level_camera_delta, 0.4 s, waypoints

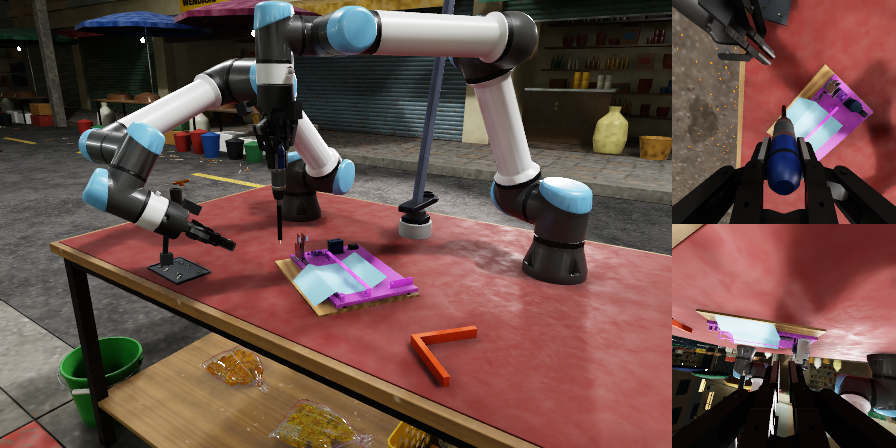R -255 365 984, 77 54 34, -48 13 87, 10. L -123 169 970, -1 100 0, 45 0 89, 29. Camera 482, 0 31 95, 100 0 0

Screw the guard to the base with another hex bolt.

R442498543454480532500 L588520453499486499471
